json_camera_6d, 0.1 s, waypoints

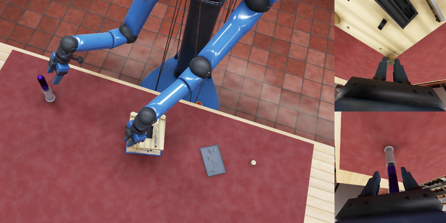R -536 -165 1645, -52 55 66, 47 82 -32, 58. L -173 135 1579, -41 51 76, 44 84 -33, 21. Base. Camera 1660, 9 -40 -91
{"right": {"position": [-0.536, -0.165, 1.645], "rotation": [0.718, -0.143, 0.681, 0.467, 0.825, -0.319], "gripper": 0.058}, "left": {"position": [-0.173, 0.135, 1.579], "rotation": [0.802, -0.199, 0.563, 0.438, 0.837, -0.329], "gripper": 0.021}, "base": [0.000, 0.000, 0.000]}

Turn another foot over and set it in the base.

{"right": {"position": [-0.535, -0.165, 1.645], "rotation": [0.721, -0.143, 0.678, 0.466, 0.825, -0.321], "gripper": 0.058}, "left": {"position": [-0.172, 0.137, 1.582], "rotation": [0.798, -0.198, 0.569, 0.438, 0.839, -0.323], "gripper": 0.012}, "base": [0.000, 0.001, 0.000]}
